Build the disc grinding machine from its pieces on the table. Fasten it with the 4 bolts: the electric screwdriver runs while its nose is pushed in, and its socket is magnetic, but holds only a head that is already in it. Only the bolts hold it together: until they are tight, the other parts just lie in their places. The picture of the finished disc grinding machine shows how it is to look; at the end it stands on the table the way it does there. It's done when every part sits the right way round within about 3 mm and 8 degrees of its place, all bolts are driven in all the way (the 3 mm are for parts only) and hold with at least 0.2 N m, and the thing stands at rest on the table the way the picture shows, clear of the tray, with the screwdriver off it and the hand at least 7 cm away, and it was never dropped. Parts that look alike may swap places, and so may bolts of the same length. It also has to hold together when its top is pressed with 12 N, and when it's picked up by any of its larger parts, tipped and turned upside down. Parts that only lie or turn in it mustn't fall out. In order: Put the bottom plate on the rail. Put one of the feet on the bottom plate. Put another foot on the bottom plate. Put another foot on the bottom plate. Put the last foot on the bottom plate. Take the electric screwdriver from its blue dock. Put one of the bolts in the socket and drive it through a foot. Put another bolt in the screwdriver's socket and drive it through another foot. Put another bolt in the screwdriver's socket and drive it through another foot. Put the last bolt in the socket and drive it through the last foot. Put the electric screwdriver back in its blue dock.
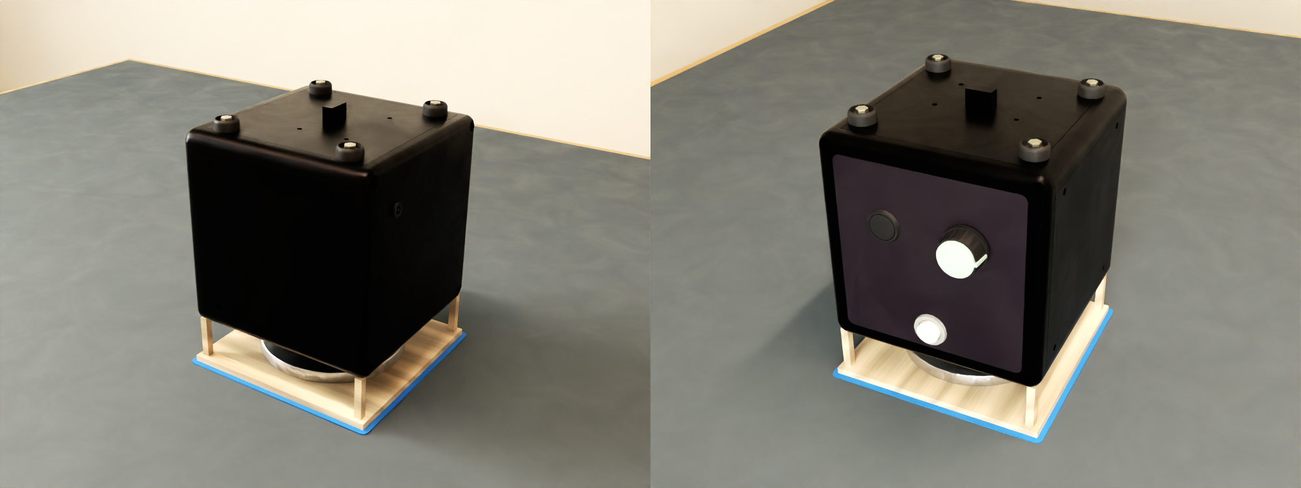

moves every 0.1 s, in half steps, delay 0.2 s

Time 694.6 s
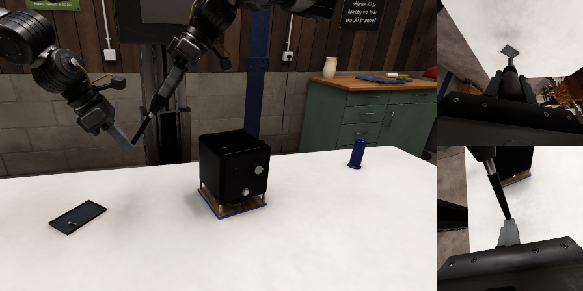C524 R446564395548585521532506405000e354486385 L468532400446583485501483401036e562475434

hold
hold
hold
hold
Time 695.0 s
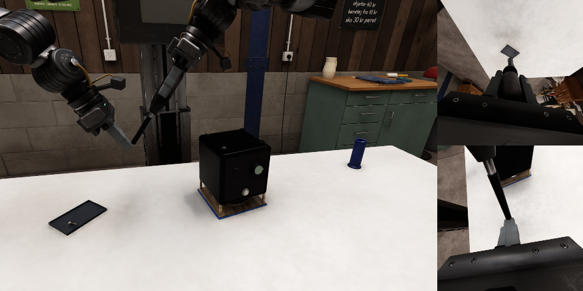C524 R446564395548585521532506405000e354486385 L468532400446583486501484401036e562475434

hold
hold
hold
hold
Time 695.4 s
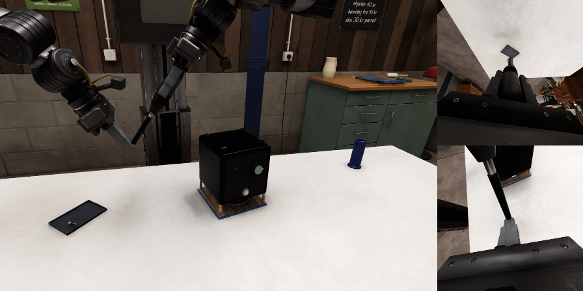C524 R446564395548585521532506405000e354486385 L468532400446583486501484401036e562475434

hold
hold
hold
hold
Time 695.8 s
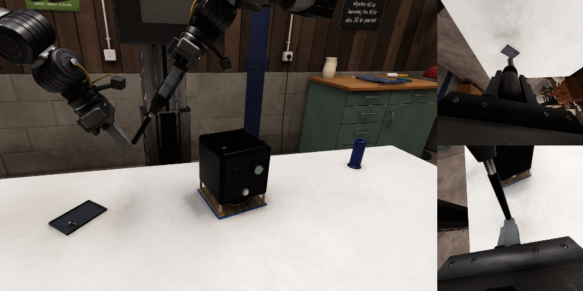C524 R446564395548585521532505405000e354486385 L468532400446583486501484401036e562475434

hold
hold
hold
hold
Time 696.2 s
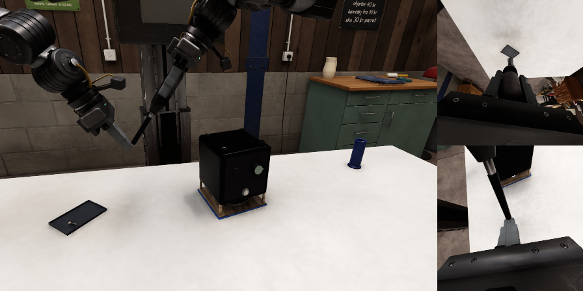C524 R446564395548585521532505405000e354486385 L468532400446583485501483401036e562475434

R502500502500498500515
hold
hold
hold
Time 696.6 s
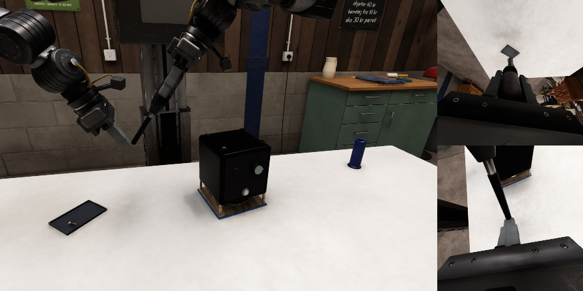C524 R446564394548585521532506405000e354486385 L468532400446583485501483401036e562475434

R494494499 L506492501
R488482497 L517480504e517482504
R481474494504510502509e480478504 L531468507493512495500
R477474494511526505500 L543458510482536484500
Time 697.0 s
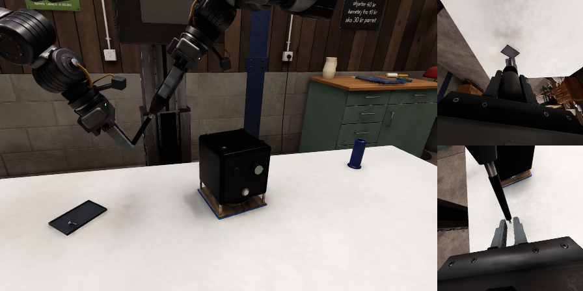C524 R446564395548585521533506406015e354486385 L468532400446583486501484401036e562475434

R475482493521548510500 L563452509473556473500
R472498497532570517500 L586454511470568467500
R471508493538584518500 L602458513470568467500
R471514491540590518500 L612464514475568468500
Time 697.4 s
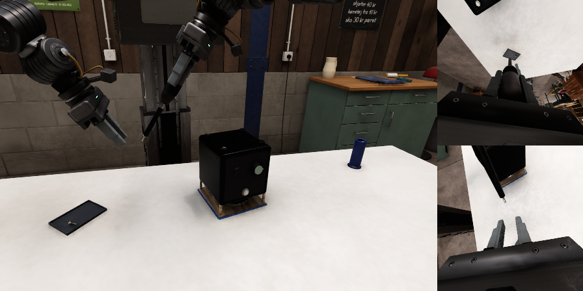C524 R442559393548585520517513402024e350483386 L476525401451586488480475405036e566464434

R471520491540592516500 L616474516479564472500
R469528491540592516500 L619478518483564474500e545428544
R468534487540592514500 L619480518485564473500e541422548
R468538483539592512500 L618482516485566473500
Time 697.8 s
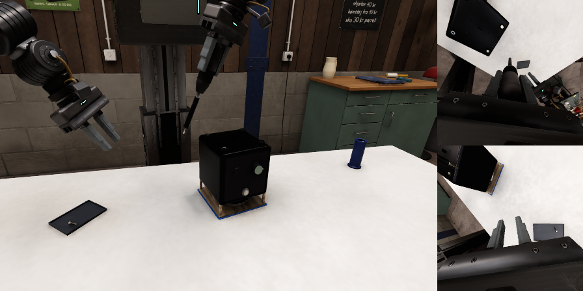C524 R436562392548587514459536416024e345483390 L496518404466593491436469430036e573450440

R468542483539592512500 L616488516489570473500e529442543
R468544479539592510500 L616494514491576471500e516436539
R469550477539594508500 L606498511493580471500
R469554477539594506500e489516513 L581506510495582470500
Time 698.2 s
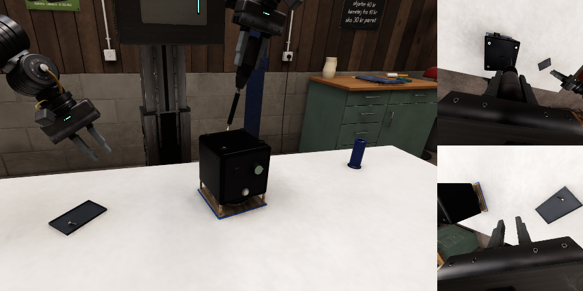C524 R430569389547588509418547467024e341486394 L519515407479598494408478468036e581438449

R469554477539596506500 L553508506499570476500e483474496
R471554475539594504500 L528512503502548484500
R471554475539594504500 L514508501501526492500
R473554477536594502500 L506506501500510496500
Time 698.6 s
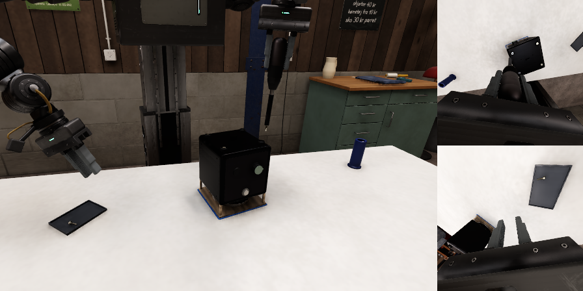C524 R425579384546589503416542534024e339489396 L536517409496600497402496520036e580429452

R478550478536594500500
R480550480536594498500
R482546482536592496500
R482542484534590496500
